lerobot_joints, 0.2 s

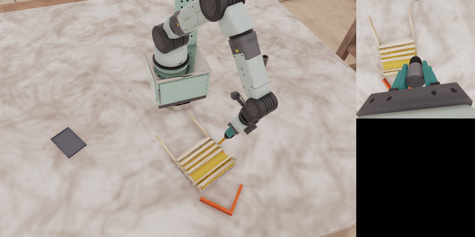R joints -19 39 -2 101 0 58 -4, 405 96 200, -30 -11 -95, -37 93 0, 36. Camera 901 -280 1010, -59 19 -78, 30 95 0
{"j1.pos": -19.3, "j2.pos": 39.4, "j3.pos": -2.0, "j4.pos": 101.4, "j5.pos": 0.2, "j6.pos": 57.7, "j7.pos": -4.3, "grip.pos": 38}

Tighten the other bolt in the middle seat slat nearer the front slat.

{"j1.pos": -18.9, "j2.pos": 33.2, "j3.pos": -1.8, "j4.pos": 110.1, "j5.pos": 0.6, "j6.pos": 47.2, "j7.pos": -4.6, "grip.pos": 0}
